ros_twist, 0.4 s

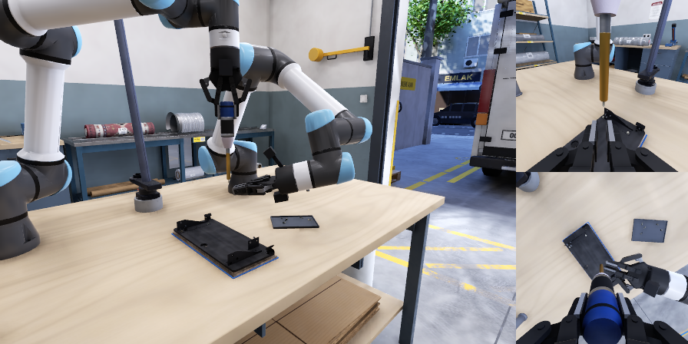R 426 62 370, 1 1 -100, 58 81 1, 35. L 459 84 157, -74 -62 -24, -64 77 0, 10. Camera 1067 -408 379, -72 66 -22, 67 74 0

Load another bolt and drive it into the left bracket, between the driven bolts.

right_twist: {linear: {x: -0.001, y: 0.000, z: 0.002}, angular: {x: 0.00, y: 0.00, z: 0.00}}
right_gripper: {position: 0.026}
left_twist: {linear: {x: 0.002, y: 0.003, z: 0.003}, angular: {x: 0.00, y: 0.00, z: 0.00}}
left_gripper: {position: 0.010}
